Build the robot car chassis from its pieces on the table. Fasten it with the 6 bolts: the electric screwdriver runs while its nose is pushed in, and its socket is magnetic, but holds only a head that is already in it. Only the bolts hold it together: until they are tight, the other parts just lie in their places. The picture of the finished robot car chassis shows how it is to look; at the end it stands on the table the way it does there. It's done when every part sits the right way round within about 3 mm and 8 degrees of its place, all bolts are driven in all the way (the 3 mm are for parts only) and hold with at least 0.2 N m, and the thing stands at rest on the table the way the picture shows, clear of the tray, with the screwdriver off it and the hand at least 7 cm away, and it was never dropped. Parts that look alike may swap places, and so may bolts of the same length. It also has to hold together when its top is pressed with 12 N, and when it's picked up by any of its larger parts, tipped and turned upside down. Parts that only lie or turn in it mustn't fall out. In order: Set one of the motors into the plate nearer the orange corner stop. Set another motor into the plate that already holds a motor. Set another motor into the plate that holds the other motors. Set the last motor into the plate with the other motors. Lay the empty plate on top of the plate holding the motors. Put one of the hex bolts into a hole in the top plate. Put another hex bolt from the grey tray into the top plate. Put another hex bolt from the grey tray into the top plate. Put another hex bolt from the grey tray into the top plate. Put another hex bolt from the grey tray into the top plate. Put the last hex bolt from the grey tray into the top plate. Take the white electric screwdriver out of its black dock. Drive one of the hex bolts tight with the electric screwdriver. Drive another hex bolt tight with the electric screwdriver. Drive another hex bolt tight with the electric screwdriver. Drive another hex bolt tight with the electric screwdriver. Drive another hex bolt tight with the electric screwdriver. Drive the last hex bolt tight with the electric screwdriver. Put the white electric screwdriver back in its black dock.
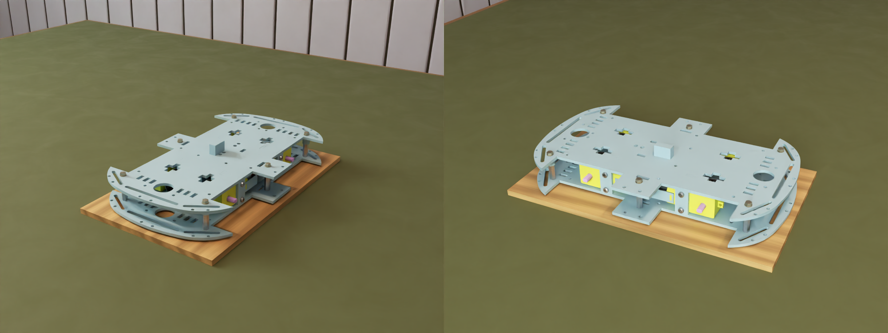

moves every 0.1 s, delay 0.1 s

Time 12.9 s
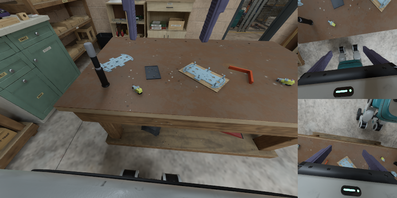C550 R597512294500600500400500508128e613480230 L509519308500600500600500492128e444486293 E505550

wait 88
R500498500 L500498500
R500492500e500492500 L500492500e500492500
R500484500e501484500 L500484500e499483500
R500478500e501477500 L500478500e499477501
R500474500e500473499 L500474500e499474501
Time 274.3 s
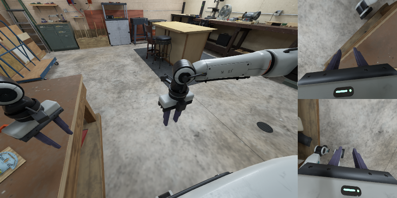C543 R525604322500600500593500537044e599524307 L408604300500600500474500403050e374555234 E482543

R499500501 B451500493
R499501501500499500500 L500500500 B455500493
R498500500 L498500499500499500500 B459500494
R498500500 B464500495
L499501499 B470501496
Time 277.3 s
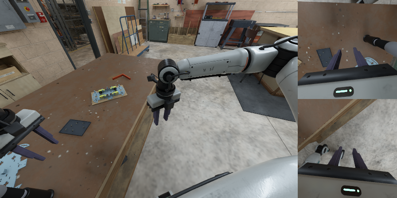C543 R516604324500600500589500546044e589523315 L401604291500600500483500401050e370553225 E482543

R518500498500505500500e516498491 L513500516500505500500
R516500498500504500500 L512500514500504501500e506501518
R511500499500503500500 L508500510500503501500
R505500499 L504500506
hold
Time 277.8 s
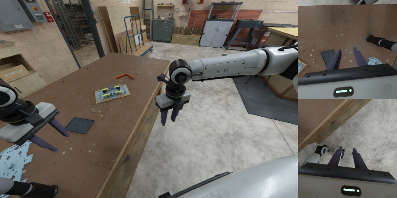C543 R523604323500600500592500539044e596523311 L407605299499600500476500403050e372555234 E482543

R500500500
hold
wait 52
L500500500500500500474
L495501499500494500500
L487503497500487500500
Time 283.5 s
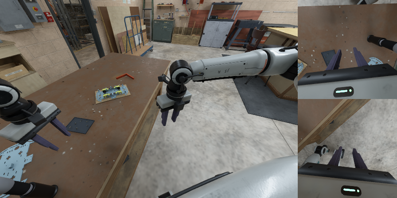C543 R523604322500600500592500539044e596523311 L407605299499600500476500403050e372555234 E482543

L479505495500480500500
L473507494500474500500
L469507494500470500500
L469506494500468500500
L469506493500468500500
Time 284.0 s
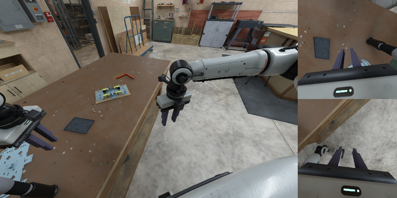C543 R523604322500600500592500539044e596523311 L393608296500600500524500403024e370554225 E482543

L468506493500469500500
L468507493500469500500
L468508492500469501500
L469507492500469501500
L469506492500469500500
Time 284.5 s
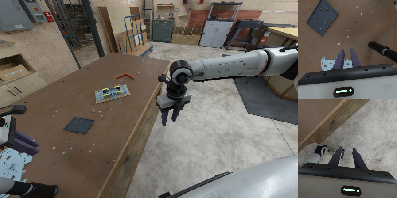C543 R523604322500600500592500539044e596523311 L375612292500600500575500434024e368553217 E482543

L469507493501469500500
L469508494500469500500
L469507494500469500500
L469506493500469501500
L469506492500469501500e499496496
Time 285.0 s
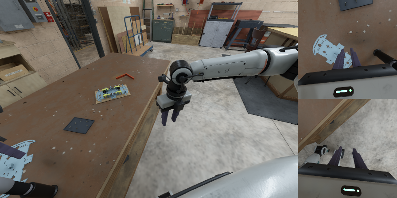C543 R523604322500600500592500539044e596523311 L358616288501600500599499489024e368553213 E482543

L470507493500469500500
L472509494500471500500
L475512495500474501500
L481515497500480501500
L487517498500487500500
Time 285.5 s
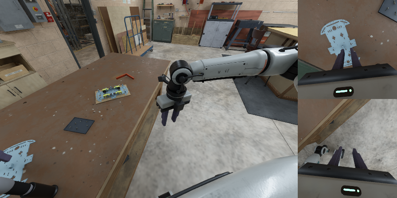C543 R523604322500600500592500539044e596523311 L342621284500600500590500543024e368554214 E482543

L492517498500493500500
L497517498500497501500
L499511500
L500504500
L500500500500500500500
